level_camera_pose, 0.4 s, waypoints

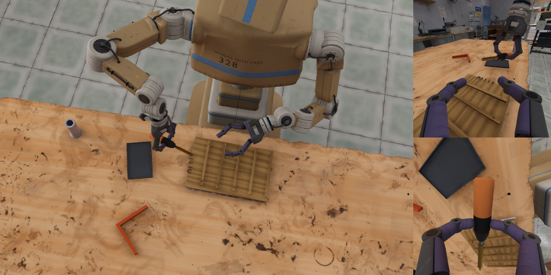R -111 1647 626, 14 97 -20, 53 9 84, 23, tips 0 -20 130, 0 20 130. L 101 1607 609, -90 25 -34, -35 1 94, 58, tips 0 38 146, 0 -37 147. Base. Camera 1742, 2 93 37, 100 -2 0
R472912406514597480553509584023t500500500i500500500 L525902402410525466465501594058t500500500i500500500 B500500500

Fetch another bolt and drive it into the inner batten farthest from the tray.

R483907401532591473579490560008t500511493i500483491 L541893388410514460460501591058i500501500
